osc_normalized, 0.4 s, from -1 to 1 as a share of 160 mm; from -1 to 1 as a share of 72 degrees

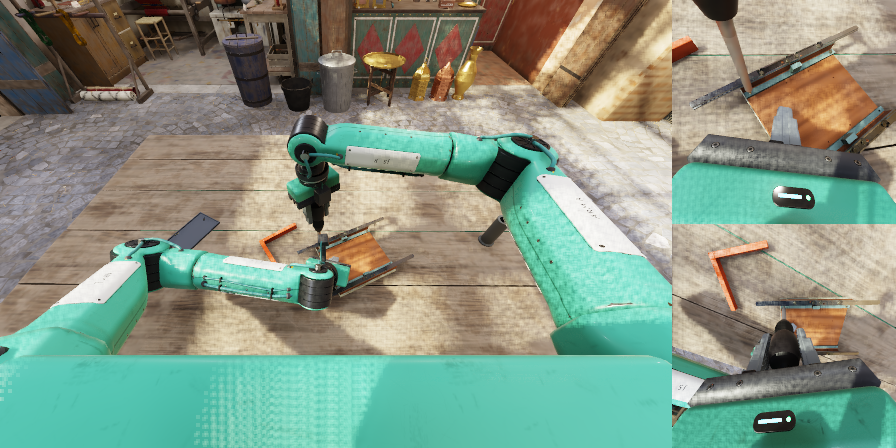R 514 49 191, -2 -1 -100, 59 -81 0, 37. L 469 4 31, 69 -18 -70, -26 -97 0, 0. Base. Head 0 52. Camera 129 1 649, 61 0 -79, 0 -100 0

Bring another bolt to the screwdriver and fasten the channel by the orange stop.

[0.003, -0.011, -0.014, 0.000, 0.000, 0.000, 0.49, 0.000, 0.000, 0.000, 0.000, 0.000, 0.000, 1.00, 0.000, 0.000, 0.000, 0.000, 0.000]
